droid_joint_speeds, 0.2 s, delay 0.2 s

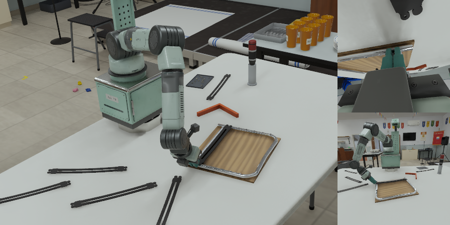R joints 15 68 -17 89 50 63 12, 429 -137 34, -14 58 -80, -97 -23 0, 6. Camera 1361 -1194 1006, -62 63 -47, 74 67 -8

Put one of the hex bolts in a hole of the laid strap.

[0.01, 0.01, 0.01, -0.01, 0.00, 0.01, 0.00, 0.78]
